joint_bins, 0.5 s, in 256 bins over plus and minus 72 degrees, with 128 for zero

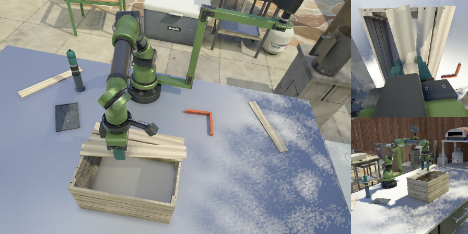R joints 6 32 17 65 -42 105 57, 486 35 247, -3 -1 -100, -99 -16 3, 41. Camera 820 168 840, -64 1 -77, -13 98 12

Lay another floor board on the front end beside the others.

131 134 130 130 128 125 143 85
